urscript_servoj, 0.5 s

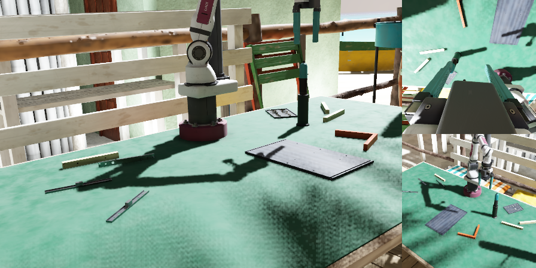R joints -50 8 93 -28 94 21, 232 268 315, 0 -1 -100, 0 -100 1, 80. Camera 1165 -850 396, -78 56 -26, 60 80 -5
servoj([-0.8640, 0.1473, 1.6174, -0.4945, 1.6452, 0.3716])
rq_move(0)

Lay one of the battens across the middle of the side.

servoj([-0.8955, 0.1946, 1.6039, -0.4798, 1.6134, 0.5011])
rq_move(76)
